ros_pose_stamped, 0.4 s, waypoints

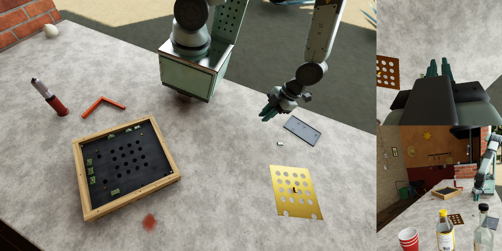R 81 362 100, 18 -19 -96, -76 -66 -1, 15. Camera 604 231 644, -51 -19 -84, -44 89 6
pose: {position: {x: 0.0810, y: 0.3619, z: 0.1003}, orientation: {x: 0.901, y: -0.412, z: 0.124, w: 0.052}}
gripper: {position: 0.0153}

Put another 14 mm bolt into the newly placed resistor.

pose: {position: {x: 0.0125, y: 0.4900, z: 0.0824}, orientation: {x: 0.951, y: -0.265, z: 0.154, w: 0.041}}
gripper: {position: 0.0103}
